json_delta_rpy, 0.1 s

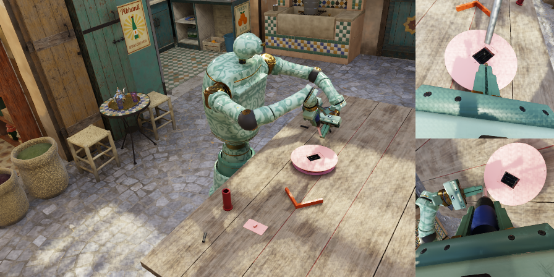R 534 -26 271, 0 49 -87, 0 -87 -49, 37. L 527 85 117, 0 -82 -57, -100 0 0, 2. Base. Camera 1156 -1445 1173, -59 61 -54, 76 64 -11

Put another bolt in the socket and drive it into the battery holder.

{"right": {"position": {"x": -0.3, "y": 1.2, "z": -2.4}, "grip": 0.19}, "left": {"position": {"x": -0.3, "y": -3.7, "z": 1.1}, "grip": 0.00}}
